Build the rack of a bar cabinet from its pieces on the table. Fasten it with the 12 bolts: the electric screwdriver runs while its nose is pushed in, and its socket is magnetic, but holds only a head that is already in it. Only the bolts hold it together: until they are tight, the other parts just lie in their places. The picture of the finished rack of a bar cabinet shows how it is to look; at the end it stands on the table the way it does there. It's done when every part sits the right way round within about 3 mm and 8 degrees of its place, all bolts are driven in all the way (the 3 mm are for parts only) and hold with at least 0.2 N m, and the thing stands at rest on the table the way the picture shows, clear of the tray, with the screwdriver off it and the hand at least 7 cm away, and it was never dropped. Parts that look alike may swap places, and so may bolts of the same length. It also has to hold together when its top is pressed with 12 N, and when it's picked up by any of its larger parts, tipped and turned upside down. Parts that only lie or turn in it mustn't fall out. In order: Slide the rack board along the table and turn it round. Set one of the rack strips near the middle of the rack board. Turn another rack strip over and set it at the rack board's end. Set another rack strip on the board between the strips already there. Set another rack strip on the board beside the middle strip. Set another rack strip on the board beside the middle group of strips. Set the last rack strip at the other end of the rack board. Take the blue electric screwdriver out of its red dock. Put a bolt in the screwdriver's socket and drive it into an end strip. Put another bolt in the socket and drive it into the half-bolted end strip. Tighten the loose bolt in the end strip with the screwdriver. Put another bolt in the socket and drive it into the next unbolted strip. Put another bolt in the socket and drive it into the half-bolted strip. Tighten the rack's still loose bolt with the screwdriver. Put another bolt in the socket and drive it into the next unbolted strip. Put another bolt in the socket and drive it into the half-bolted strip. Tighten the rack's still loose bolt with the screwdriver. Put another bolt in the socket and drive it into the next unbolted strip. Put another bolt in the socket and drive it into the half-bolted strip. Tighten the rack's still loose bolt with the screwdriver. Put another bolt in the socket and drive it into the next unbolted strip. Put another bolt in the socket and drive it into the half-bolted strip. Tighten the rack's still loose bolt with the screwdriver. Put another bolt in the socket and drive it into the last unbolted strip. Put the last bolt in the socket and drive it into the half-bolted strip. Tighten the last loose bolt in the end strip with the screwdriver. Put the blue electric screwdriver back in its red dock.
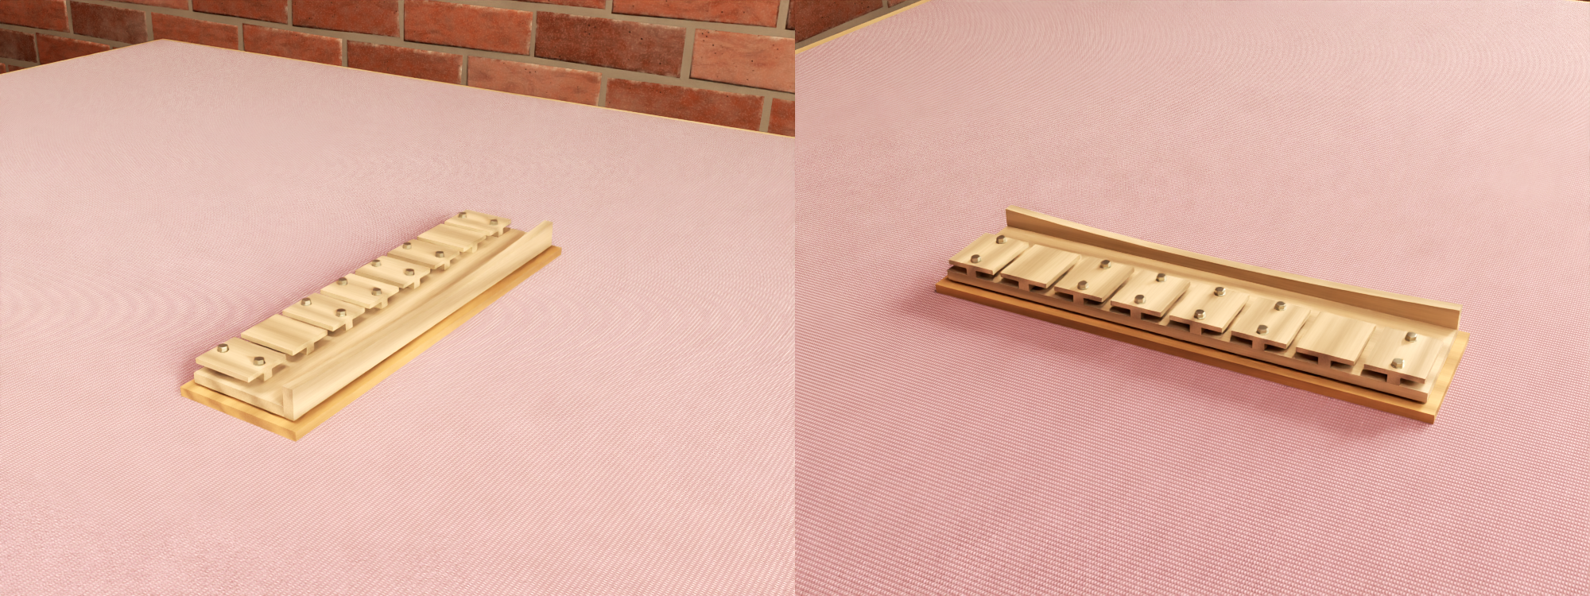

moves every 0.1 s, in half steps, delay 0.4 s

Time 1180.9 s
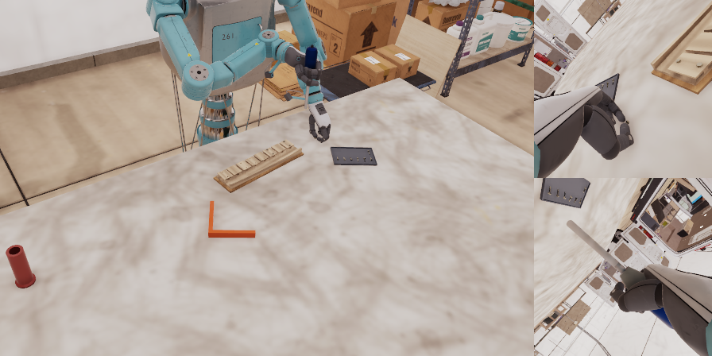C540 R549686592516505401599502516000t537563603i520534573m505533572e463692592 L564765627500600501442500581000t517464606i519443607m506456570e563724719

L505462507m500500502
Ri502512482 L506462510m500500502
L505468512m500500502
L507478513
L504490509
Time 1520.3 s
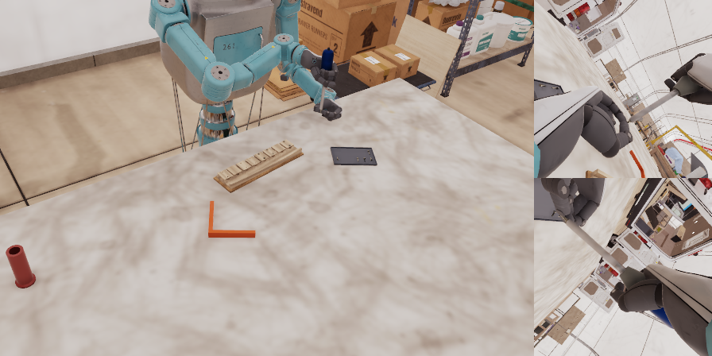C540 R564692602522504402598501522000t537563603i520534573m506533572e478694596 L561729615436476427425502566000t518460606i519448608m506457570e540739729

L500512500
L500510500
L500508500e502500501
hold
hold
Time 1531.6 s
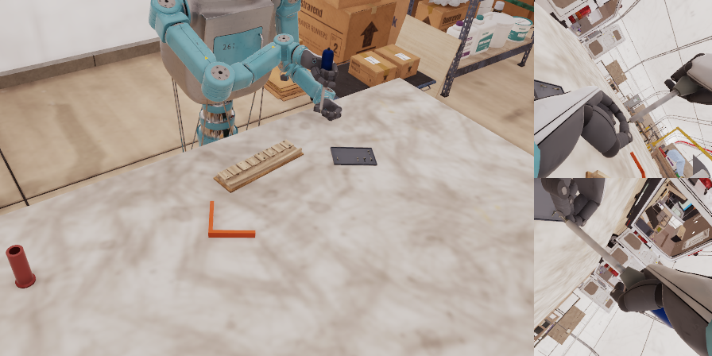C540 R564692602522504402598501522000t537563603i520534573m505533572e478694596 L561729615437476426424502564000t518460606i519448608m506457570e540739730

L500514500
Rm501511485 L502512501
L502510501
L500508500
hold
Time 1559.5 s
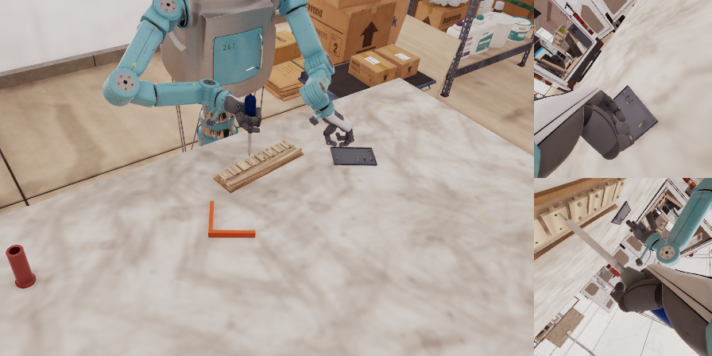C540 R506719574527503404596500527000t537563603i519534573m506533572e408696584 L578753602499600500400499497000t518464607i518442608m507457575e564716673

hold
hold
hold
Ri503512483
hold
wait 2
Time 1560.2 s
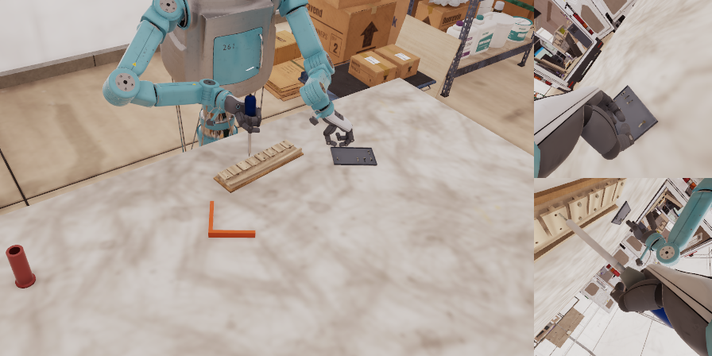C540 R506719574527503404596500527000t537563603i519534573m506533572e408696584 L578753602499600500400499497000t518464607i518442608m507457575e564716673

hold
hold
hold
Rm499511485
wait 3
Rm500511485
hold
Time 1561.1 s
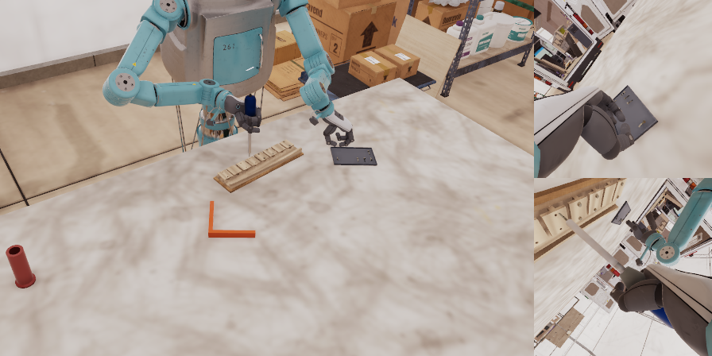C540 R506719574527503404596500527000t537563603i520534573m505533572e408696584 L578753602499600500400499497000t518464607i518442608m507457575e564716673

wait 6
Rm501511485
hold
hold
hold
Ri502512483
Rm500511485
hold
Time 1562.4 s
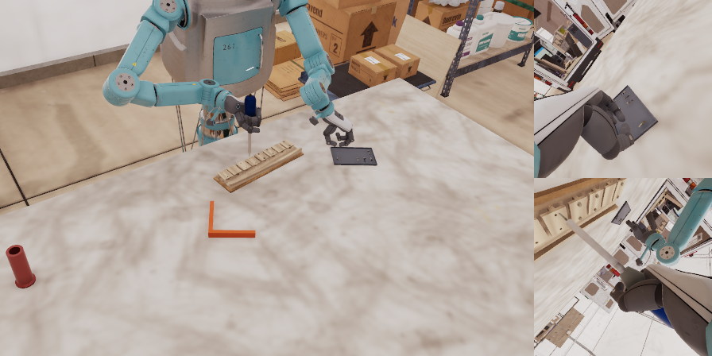C540 R506719574527503404596500527000t537563603i520534573m506533572e408696584 L578753602499600500400499497000t518464607i518442608m507457575e564716673

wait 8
Rm499511485
hold
hold
R501498498
R502500492m500511485
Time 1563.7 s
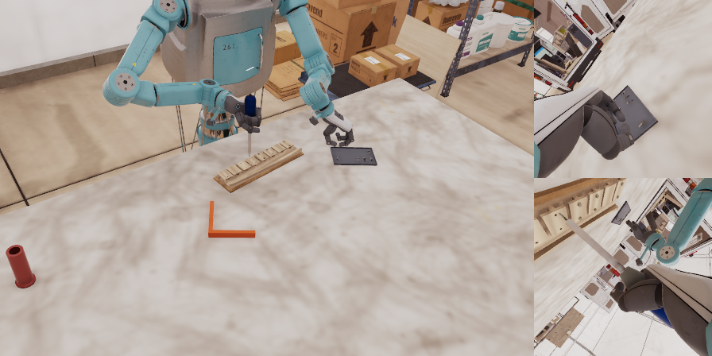C540 R506719574527503404596500527000t537563603i519534573m506533572e408696584 L578753602499600500400499497000t518464607i518442608m507457575e564716673

R503502490
R501502494
R501502498
R500502500
R502502501
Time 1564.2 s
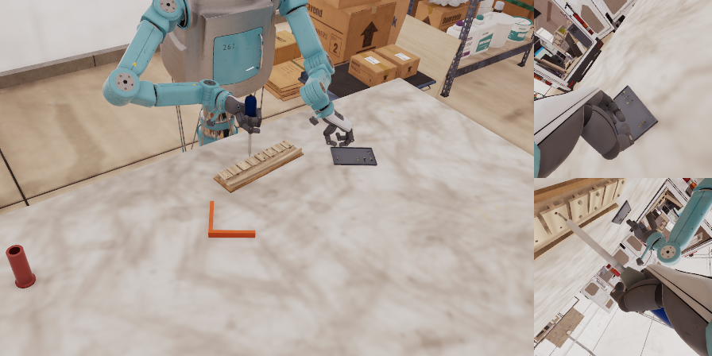C540 R507719573527503404596500527000t537563603i519534573m505533572e408695584 L578753602499600500400499497000t518464607i518442608m507457575e564716673

R502502501m501511485
R500502500
R500502500e504496497
R500502500
R500502500
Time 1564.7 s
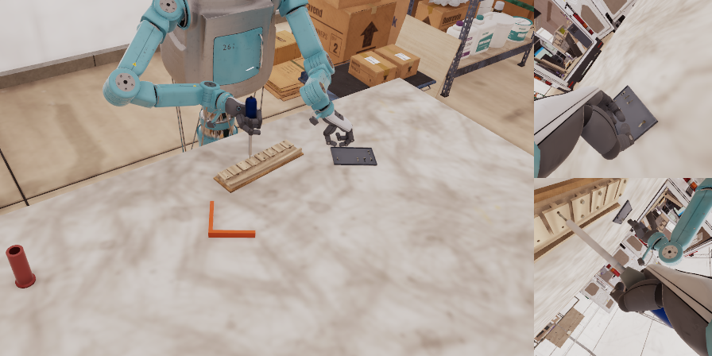C540 R507720572527503404596500527000t537563603i519534573m505533572e408696584 L578753602499600500400499497000t518464607i518442608m507457575e564716673

R499502502
Rm500511485
hold
R500500500
hold
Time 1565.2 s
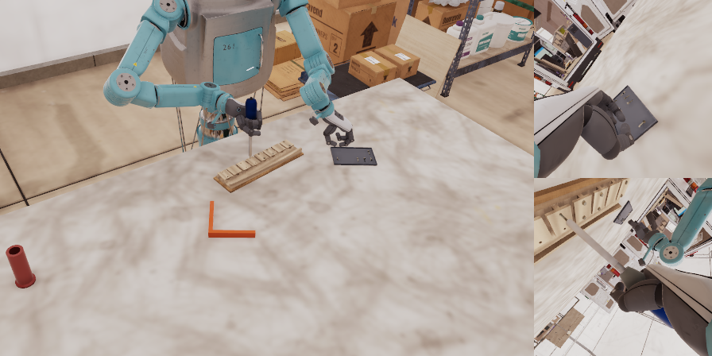C540 R507721572527503404596501527000t537563603i519534573m506533572e408695583 L578753602499600500400499497000t518464607i518442608m507457575e564716673

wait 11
Rm499511485
hold
hold
Rm500511485
hold
hold
hold
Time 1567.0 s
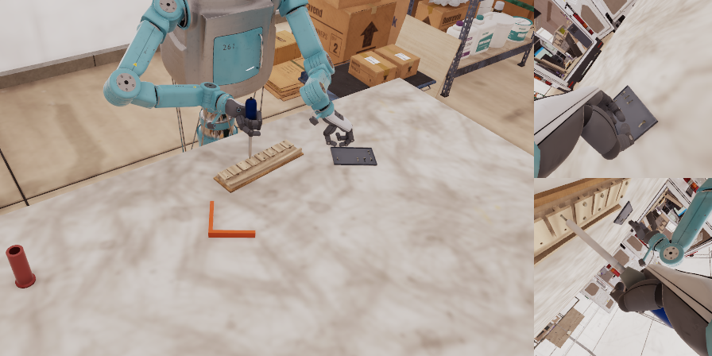C540 R507721572527503404596500527000t537563603i519534573m505533572e408696583 L578753602499600500400499497000t518464607i518442608m507457575e564716673

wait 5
Rm501511485
hold
hold
hold
hold
Rm500511485
hold
hold
hold
hold
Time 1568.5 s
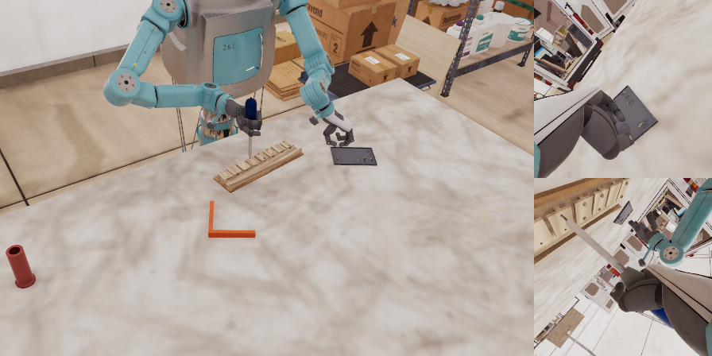C540 R507721572527503404596501527000t537563603i519534573m506533572e408696583 L578753602499600500400499497000t518464607i518442608m507457575e564716673

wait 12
Rm499511485
hold
hold
Rm500511485
hold
hold
hold
hold
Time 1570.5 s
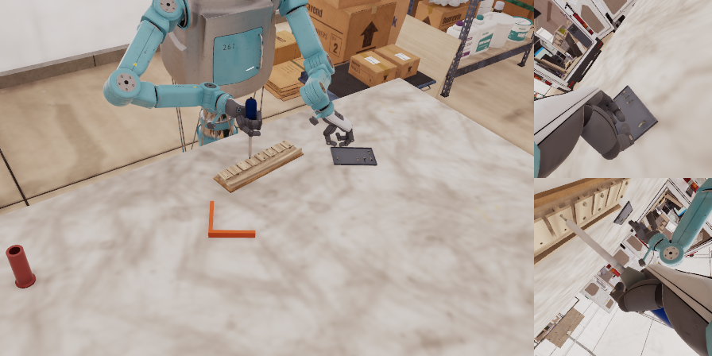C540 R507721572527503404596501527000t537563603i519534573m505533572e408696583 L578753602499600500400499497000t518464607i518442608m507457575e564716673

hold
hold
hold
hold
Rm501511485
hold
hold
hold
hold
Rm500511485
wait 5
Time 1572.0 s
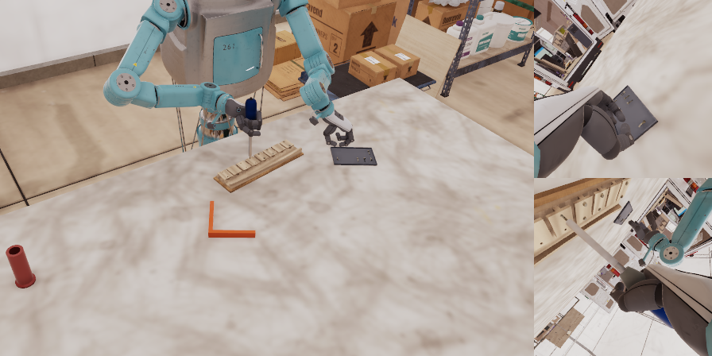C540 R507721572527503404596501527000t537563603i519534573m506533572e408696583 L578753602499600500400499497000t518464607i518442608m507457575e564716673

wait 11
Rm499511485
hold
hold
Rm500511485
hold
hold
hold
R501500503
R501502503
R499504502
R498504499
R498504499
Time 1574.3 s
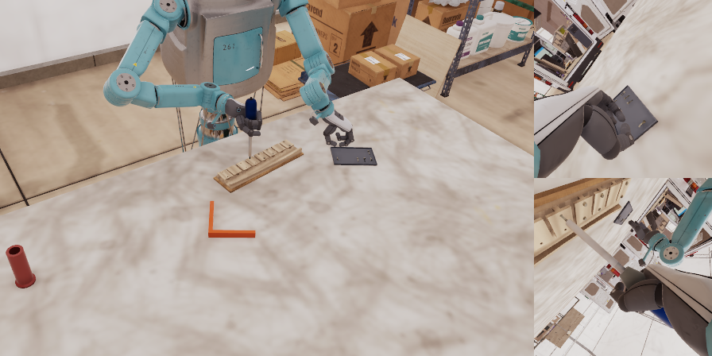C540 R507721572527503404596500527000t537563603i519534573m505533572e408696583 L578753602499600500400499497000t518464607i518442608m507457575e564716673

Rm501511485
R499502502
hold
R500502500
hold
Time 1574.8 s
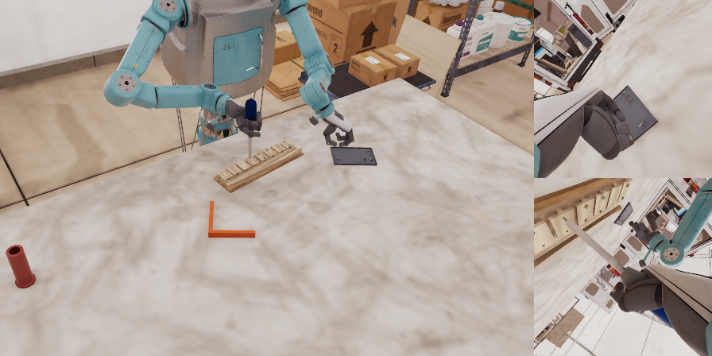C540 R507722572527503404596500527000t537563603i519534573m505533572e408696584 L578753602499600500400499497000t518464607i518442608m507457575e564716673

R500504500m500511485
hold
R500506500
hold
R499508502
R499508502
R500508500
R502508501
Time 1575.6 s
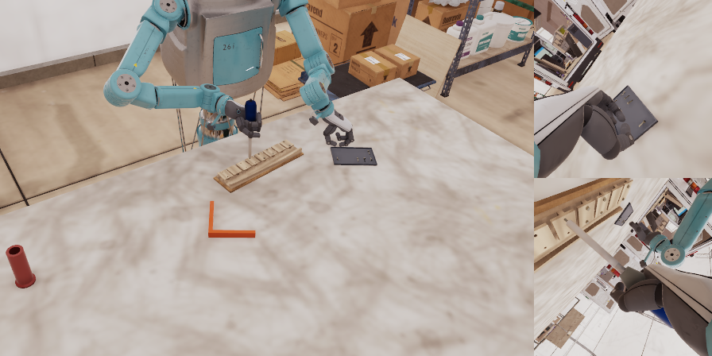C540 R507723572527504404596500527000t537563603i519534573m506533572e408696584 L578753602499600500400499497000t518464607i518442608m507457575e564716673

R500508500
hold
hold
R499508502
hold
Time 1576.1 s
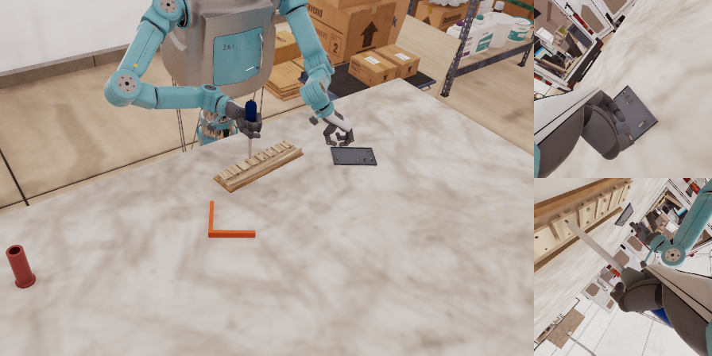C540 R507723572527504404596500527000t537563603i519534573m505533572e408697584 L578753602499600500400499497000t518464607i518442608m507457575e564716673

hold
hold
hold
Ri503513483
hold
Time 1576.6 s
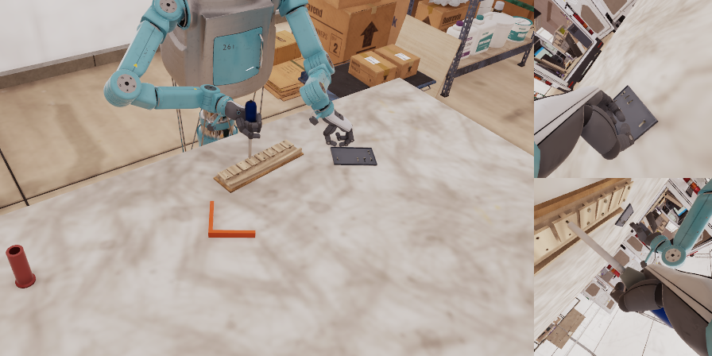C540 R507724572527504404596500527000t537563603i519534573m505533572e408697584 L578753602499600500400499497000t518464607i518442608m507457575e564716673

R500504500
R500502500
hold
R499500502
hold
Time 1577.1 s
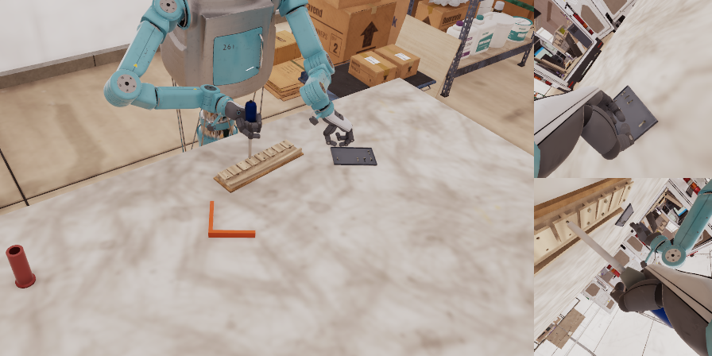C540 R507724572527504404596500527000t537563603i519534573m505533572e408697584 L578753602499600500400499497000t518464607i518442608m507457575e564716673

hold
hold
hold
hold
hold
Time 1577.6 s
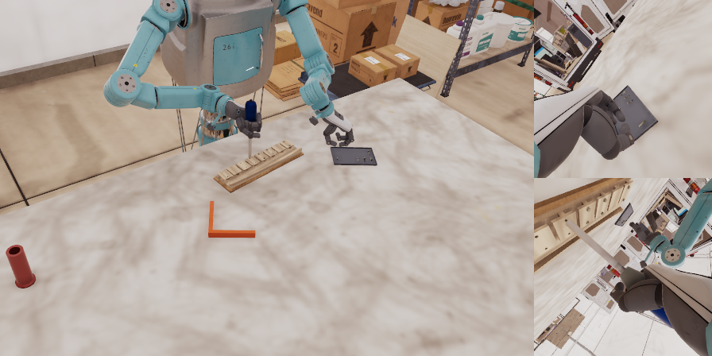C540 R507723572527504404596500527000t537563603i520534573m505533572e408697584 L578753602499600500400499497000t518464607i518442608m507457575e564716673

hold
hold
hold
R500504500
hold
R500506500
hold
R499508502
R499508502
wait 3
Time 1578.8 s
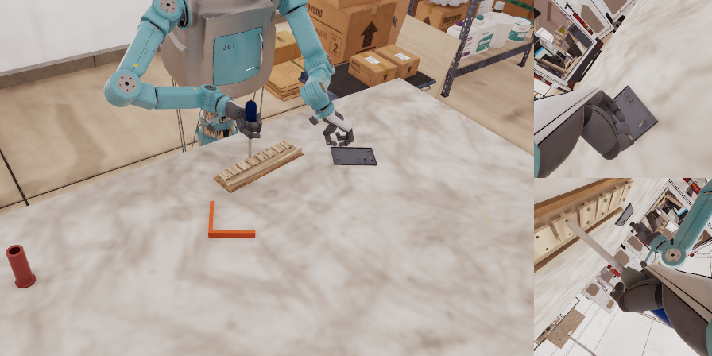C540 R507723572527504404596500527000t537563603i520534573m505533572e408697584 L578753602499600500400499497000t518464607i518442608m507457575e564716673

R499506502
hold
hold
hold
hold
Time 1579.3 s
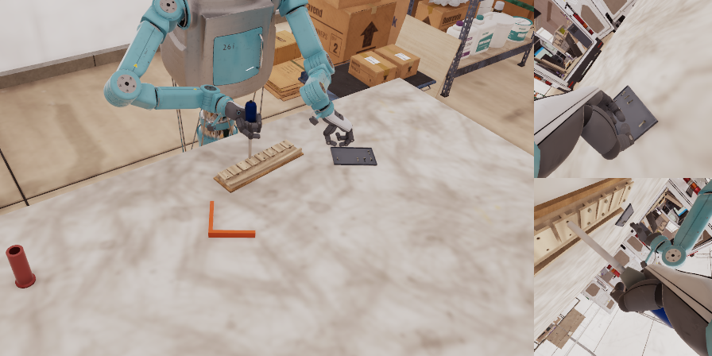C540 R507724572527504404596500527000t537563603i520534573m505533572e408697584 L578753602499600500400499497000t518464607i518442608m507457575e564716673

hold
hold
hold
R500502500
R500500500
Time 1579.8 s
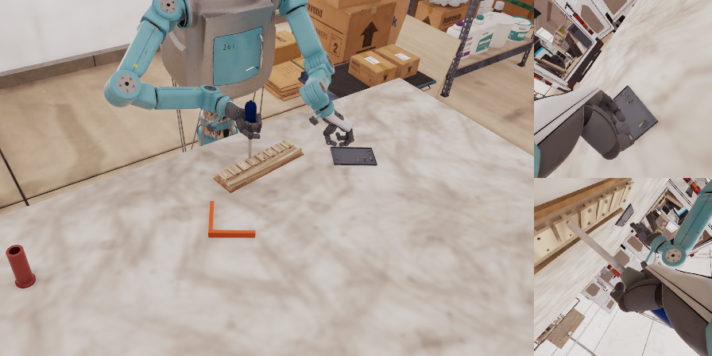C540 R507724572527504404596500527000t537563603i520534573m505533572e408697584 L578753602499600500400499497000t518464607i518442608m507457575e564716673

R499498502
hold
R500500500
R500500500
hold
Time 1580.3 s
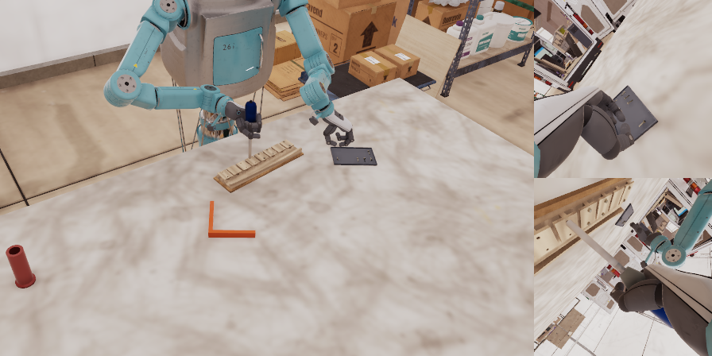C540 R507724572527504404596500527000t537563603i520534573m506533572e408697584 L578753602499600500400499497000t518464607i518442608m507457575e564716673

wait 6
Ri502513483
Rm500511485
hold
hold
R502500501
R503502502500500504500
R508500502498500508500
R513500505499500511500
R519502506496500516500
